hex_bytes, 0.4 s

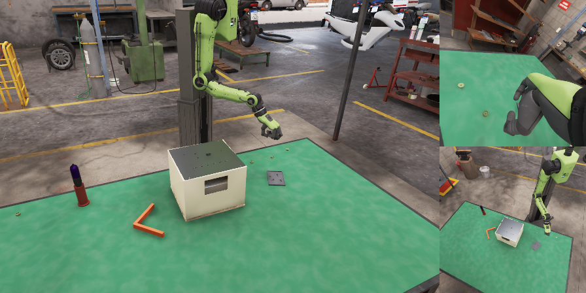R 265 722 1346, 0 100 0, 82 0 -57, 16, tips 17 25 106, 17 69 108, 7 44 74, -10 40 66. Base. Camera 846, 0 49 87, 100 -1 0

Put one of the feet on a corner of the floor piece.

8017FBA24800800800D4E800800800800800800800800800800800800800800800
